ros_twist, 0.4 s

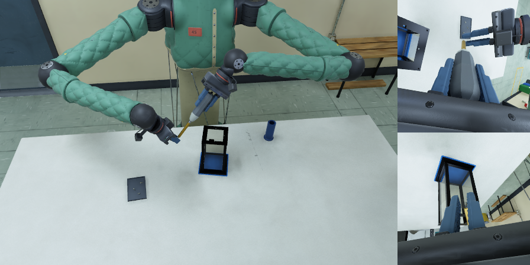R 691 -168 216, -24 49 -84, -90 -43 0, 12. L 638 -56 334, 29 -61 -73, -11 -78 61, 32. Base. Camera 1534 -140 1114, -69 5 -72, 8 100 -1

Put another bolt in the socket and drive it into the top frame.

right_twist: {linear: {x: 0.010, y: -0.019, z: -0.015}, angular: {x: 0.00, y: 0.00, z: 0.00}}
right_gripper: {position: 0.012}
left_twist: {linear: {x: 0.001, y: 0.001, z: 0.006}, angular: {x: 0.02, y: 0.00, z: 0.00}}
left_gripper: {position: 0.018}
cmd_vel: {linear: {x: 0.000, y: 0.000}, angular: {z: 0.000}}
